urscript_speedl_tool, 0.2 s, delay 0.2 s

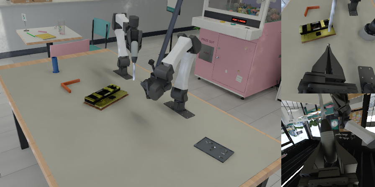R -22 429 1357, 8 13 -99, 100 3 8, 37. L 26 566 1230, -58 52 62, 81 26 53, 2. Camera 723, 1 45 89, 100 -3 0

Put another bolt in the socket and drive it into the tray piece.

speedl(in_tool([-0.014, 0.025, 0.002, -0.01, -0.06, 0.01]), a=5) # right
rq_move(162) # right
speedl(in_tool([0.028, 0.003, 0.041, 0.02, 0.00, -0.01]), a=5) # left
rq_move(255) # left
